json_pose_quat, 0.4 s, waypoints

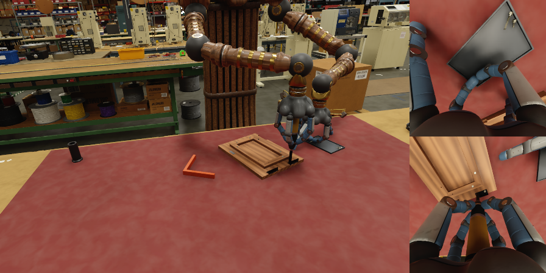R 789 12 126, 1 1 -100, 72 70 1, 24, tips 0 -21 177, 23 1 178, 0 22 178, -21 1 178. L 625 214 5, 0 -1 -100, 94 35 0, 0, tips 0 9 162, 134 0 167, 0 -11 162, -133 0 167. Base. Camera 1594 -454 589, -89 13 -44, 17 98 -5
{"right": {"position": [0.789, 0.012, 0.126], "rotation": [0.002, 0.388, 0.922, 0.005], "gripper": 0.024, "thumb": [0.000, -0.021, 0.177], "index": [0.023, 0.001, 0.178], "middle": [0.000, 0.022, 0.178], "ring": [-0.021, 0.001, 0.178]}, "left": {"position": [0.625, 0.214, 0.005], "rotation": [0.001, 0.571, 0.821, -0.003], "gripper": 0.000, "thumb": [0.000, 0.009, 0.162], "index": [0.134, 0.000, 0.167], "middle": [0.000, -0.011, 0.162], "ring": [-0.133, 0.000, 0.167]}, "base": [0.000, 0.000, 0.000]}

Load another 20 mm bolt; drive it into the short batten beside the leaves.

{"right": {"position": [0.788, 0.012, 0.120], "rotation": [0.003, 0.388, 0.922, 0.003], "gripper": 0.009, "thumb": [-0.002, 0.006, 0.159], "index": [-0.009, 0.001, 0.157], "middle": [-0.004, -0.014, 0.152], "ring": [0.014, -0.003, 0.154]}, "left": {"position": [0.634, 0.214, 0.002], "rotation": [0.003, 0.571, 0.821, -0.003], "thumb": [0.000, 0.007, 0.161], "index": [0.132, 0.000, 0.168], "middle": [0.000, -0.008, 0.161], "ring": [-0.131, 0.000, 0.169]}}
